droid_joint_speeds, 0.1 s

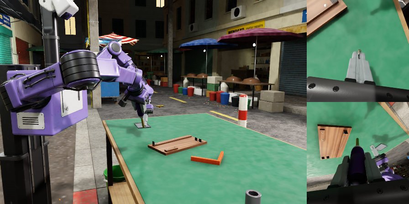R joints 109 26 80 111 -57 -47 23, 404 122 1006, 2 68 -74, -94 27 22, 31. L joints 156 39 -31 108 19 -57 55, 373 428 851, 0 -45 -89, -100 7 -3, 2. Torso joints 696. Base. Camera 603 -950 1203, -12 98 -15, 99 12 0

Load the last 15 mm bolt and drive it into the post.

[0.00, 0.01, 0.00, 0.00, 0.00, 0.00, -0.01, 0.77, -0.12, 0.01, 0.43, 0.24, 0.22, 0.16, 0.18, 1.00, 0.000, 0.000, 0.000, 0.00]
